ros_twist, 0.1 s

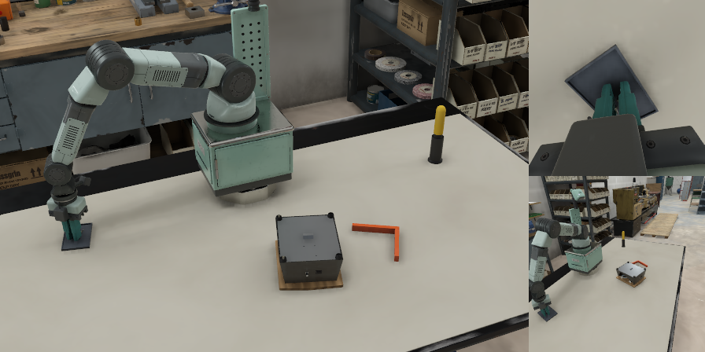R 62 -539 15, 0 0 -100, -58 -81 0, 11. Camera 1723 -533 1198, -79 28 -54, 35 94 -3

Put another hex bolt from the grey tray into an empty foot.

twist: {linear: {x: 0.000, y: 0.000, z: 0.000}, angular: {x: 0.00, y: 0.00, z: 0.00}}
gripper: {position: 0.008}
